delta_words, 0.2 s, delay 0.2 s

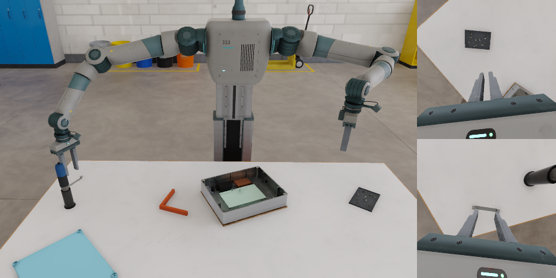R -671 822 1276, 0 100 0, -47 0 -88, 48. L 570 638 1158, 0 100 1, -44 0 -90, 14. Base. Camera 896, 0 46 89, 100 1 0

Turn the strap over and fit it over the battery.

R right 1 down 50 away 2 tipaway 0 L right 0 B500500500
